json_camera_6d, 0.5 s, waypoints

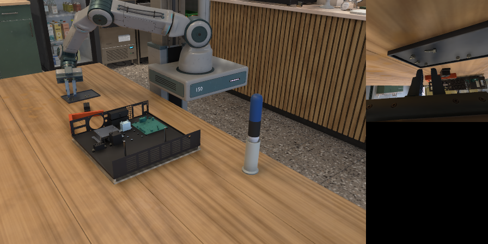R -484 -123 1436, 24 88 -41, 95 -13 28, 15. Base. Camera 1304, 0 -90 -43
{"arm": {"position": [-0.484, -0.123, 1.436], "rotation": [-0.195, 0.454, 0.869, 0.951, -0.130, 0.281], "gripper": 0.015}, "base": [0.000, 0.000, 0.000]}

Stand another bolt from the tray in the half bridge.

{"arm": {"position": [-0.484, -0.112, 1.439], "rotation": [-0.116, 0.446, 0.888, 0.983, -0.077, 0.167], "gripper": 0.010}, "base": [0.000, 0.000, -0.001]}
